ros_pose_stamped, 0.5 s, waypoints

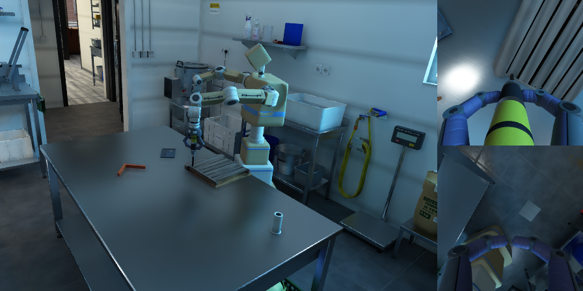R 419 -519 91, 1 0 -100, -48 -88 0, 6, tips 0 -12 131, 0 11 131. L 510 412 152, -1 -8 -100, -89 46 -3, 24, tips 0 21 130, 0 -19 130. Base. Camera 679 2191 894, -17 -91 -37, -99 15 7
right_pose: {position: {x: 0.4193, y: -0.5189, z: 0.0914}, orientation: {x: -0.969, y: 0.246, z: -0.004, w: 0.001}}
right_gripper: {position: 0.0062}
right_thumb: {thumb_x: 0.0000, thumb_y: -0.0120, thumb_z: 0.1305}
right_index: {index_x: 0.0000, index_y: 0.0108, index_z: 0.1307}
left_pose: {position: {x: 0.5101, y: 0.4122, z: 0.1519}, orientation: {x: 0.519, y: -0.854, z: 0.031, w: 0.025}}
left_gripper: {position: 0.0241}
left_thumb: {thumb_x: 0.0000, thumb_y: 0.0215, thumb_z: 0.1296}
left_index: {index_x: 0.0000, index_y: -0.0192, index_z: 0.1297}
base: {forward: 0.0000, left: 0.0000, turn_left: 0.000}

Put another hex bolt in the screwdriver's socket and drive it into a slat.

right_pose: {position: {x: 0.4193, y: -0.5188, z: 0.0914}, orientation: {x: -0.969, y: 0.246, z: -0.004, w: 0.001}}
right_gripper: {position: 0.0061}
right_thumb: {thumb_x: 0.0000, thumb_y: -0.0119, thumb_z: 0.1305}
right_index: {index_x: 0.0000, index_y: 0.0116, index_z: 0.1309}
left_pose: {position: {x: 0.5099, y: 0.4121, z: 0.1497}, orientation: {x: 0.518, y: -0.854, z: 0.031, w: 0.025}}
left_gripper: {position: 0.0095}
left_thumb: {thumb_x: 0.0000, thumb_y: 0.0019, thumb_z: 0.1180}
left_index: {index_x: 0.0000, index_y: 0.0100, index_z: 0.1089}
